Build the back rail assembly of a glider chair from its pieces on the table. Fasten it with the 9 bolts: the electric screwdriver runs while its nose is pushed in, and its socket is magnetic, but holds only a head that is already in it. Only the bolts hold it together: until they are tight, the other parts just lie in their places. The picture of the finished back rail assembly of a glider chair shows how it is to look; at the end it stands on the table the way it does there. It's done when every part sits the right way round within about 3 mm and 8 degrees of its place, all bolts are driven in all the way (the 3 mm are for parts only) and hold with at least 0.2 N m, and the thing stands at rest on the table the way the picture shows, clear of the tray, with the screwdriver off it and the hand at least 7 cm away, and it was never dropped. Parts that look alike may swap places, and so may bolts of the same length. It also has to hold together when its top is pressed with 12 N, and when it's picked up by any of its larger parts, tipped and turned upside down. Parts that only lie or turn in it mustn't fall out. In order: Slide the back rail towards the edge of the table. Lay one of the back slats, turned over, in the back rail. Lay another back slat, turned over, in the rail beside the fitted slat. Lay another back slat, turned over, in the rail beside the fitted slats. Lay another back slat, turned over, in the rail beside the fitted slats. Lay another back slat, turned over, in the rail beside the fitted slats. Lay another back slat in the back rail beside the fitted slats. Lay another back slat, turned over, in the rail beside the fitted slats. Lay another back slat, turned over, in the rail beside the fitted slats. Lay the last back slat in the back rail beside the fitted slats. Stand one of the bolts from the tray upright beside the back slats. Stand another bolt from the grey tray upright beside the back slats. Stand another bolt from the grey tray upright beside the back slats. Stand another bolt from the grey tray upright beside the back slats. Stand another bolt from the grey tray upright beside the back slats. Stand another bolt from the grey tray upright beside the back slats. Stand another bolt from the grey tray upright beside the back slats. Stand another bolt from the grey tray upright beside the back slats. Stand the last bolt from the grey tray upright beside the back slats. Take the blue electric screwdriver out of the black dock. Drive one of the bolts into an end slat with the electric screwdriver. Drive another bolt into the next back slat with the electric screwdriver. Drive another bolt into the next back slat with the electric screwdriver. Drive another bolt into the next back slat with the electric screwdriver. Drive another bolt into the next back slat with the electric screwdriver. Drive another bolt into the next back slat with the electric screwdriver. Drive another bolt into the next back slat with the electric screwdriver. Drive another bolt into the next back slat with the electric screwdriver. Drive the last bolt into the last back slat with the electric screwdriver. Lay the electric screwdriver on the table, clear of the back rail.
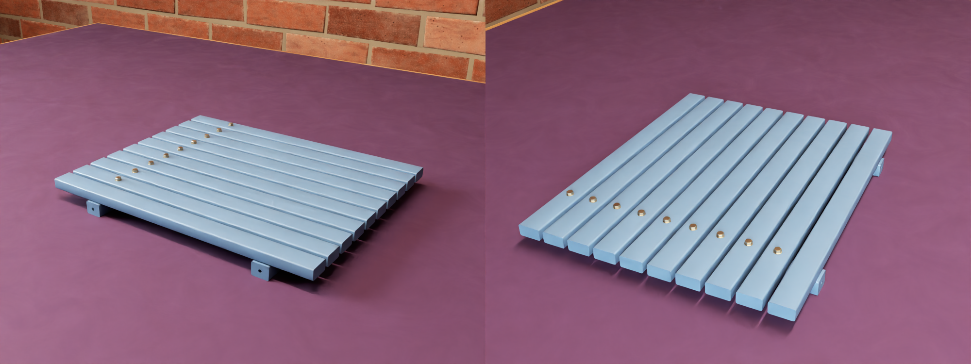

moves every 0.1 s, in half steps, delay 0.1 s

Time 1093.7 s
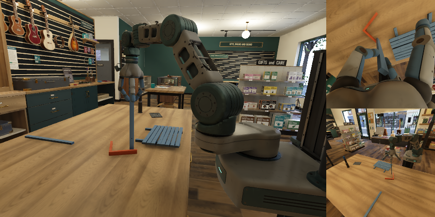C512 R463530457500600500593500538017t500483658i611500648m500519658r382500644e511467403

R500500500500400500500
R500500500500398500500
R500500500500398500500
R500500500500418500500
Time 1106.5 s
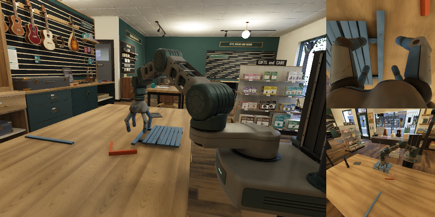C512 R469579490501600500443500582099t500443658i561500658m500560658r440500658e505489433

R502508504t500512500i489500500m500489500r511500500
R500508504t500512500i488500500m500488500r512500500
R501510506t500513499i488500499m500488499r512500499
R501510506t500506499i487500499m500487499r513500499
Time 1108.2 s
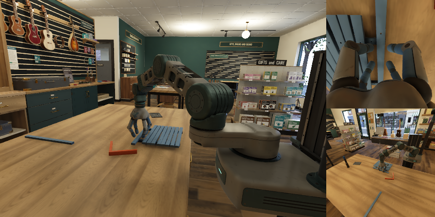C512 R470589492501600500442500582056t500463657i537500657m500537657r463500657e504494436

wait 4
Rt500505500i495500500m500495500r504500500
hold
Rt500505500i495500500m500495500r504500500
Rt500505500i495500500m500495500r504500500
Rt500505500i495500500m500495500r504500500
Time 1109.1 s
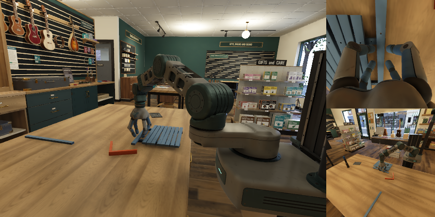C512 R470589492501600500442500582044t500469657i532500657m500531657r467500657e504494436

Rt500505500i495500500m500495500r504500500
Rt500505500i495500500m500495500r504500500
Rt500505500i495500500m500495500r504500500
Rt500505500i495500500m500495500r504500500
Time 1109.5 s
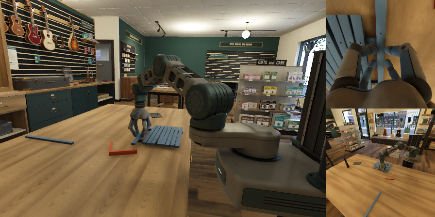C512 R470589492501600500442500582033t500475657i526500657m500526657r472500657e504494436

Rt500505500i495500500m500498500r504500500
Rt500499500i500500499m500501500r504500501
Ri501500500r504500501
Rr505500500
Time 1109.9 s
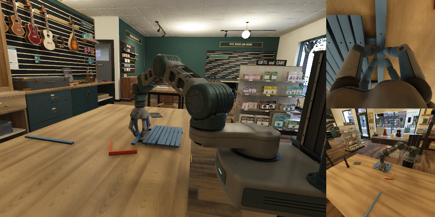C512 R470589492501600500443500582031t500476658i525500658m500525658r477500658e504493436

Rt500506498i493500497m500493497r505500497
Rt500508497i490500496m500490496r507500496
Rm500491497
Ri493500498
Rt500504498i492500497m500493497r506500497
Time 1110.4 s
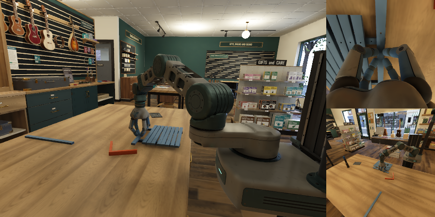C512 R470588492501600501443500582022t500480656i521500656m500521656r480500656e504493436

Rt500505498i491500496m500492496r507500496
Rt500506498i490500496m500491496r508500496
Rt500507497i489500495m500489495r510500496
Ri487500494m500488495r511500495
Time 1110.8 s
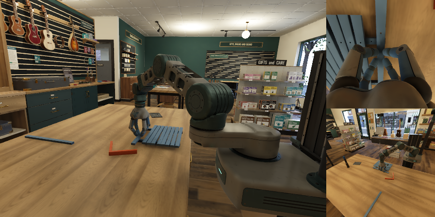C512 R470588492500600500442500582022t500480656i521500656m500521656r480500656e504493436

Rt500508496i486500493m500487494r512500494
Rt500509496i485500493m500486494r513500494
Rt500510495i484500492m500485492r514500493
Rt500511495i483500491m500484492r515500492
Ri482500491m500482491r516500492
Rt500512494i481500490r517500491
R500500500
R502496499
R500486500
R499476503
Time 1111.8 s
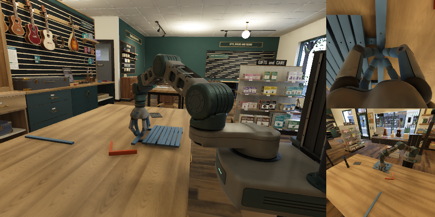C512 R470588492501600500442500582022t500480656i521500656m500521656r480500656e504493436

R499474507498500495500
R497476512497500488500
R493484514496500482500
R494494516495502478500
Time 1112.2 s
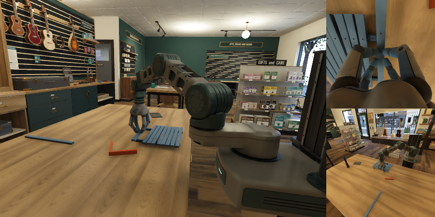C512 R469583494506600499443504582021t500480656i521500656m500521656r480500656e501494438

R493502514494502481500
R496506511496500486500
R498504505499500492500
R500502500500500496500
